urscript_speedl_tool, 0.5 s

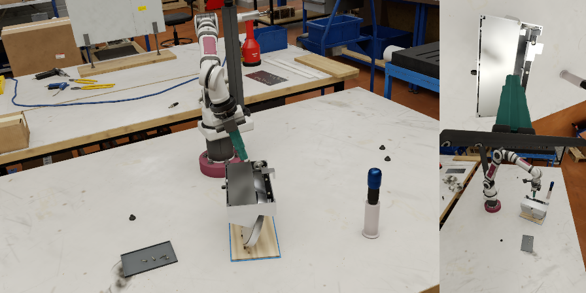R 7 565 1063, 25 97 5, 97 -25 6, 0. Camera 818, -4 45 89, 99 10 0

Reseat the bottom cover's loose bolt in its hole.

speedl(in_tool([0.035, 0.015, 0.025, 0.08, 0.19, 0.13]), a=5)
rq_move(255)
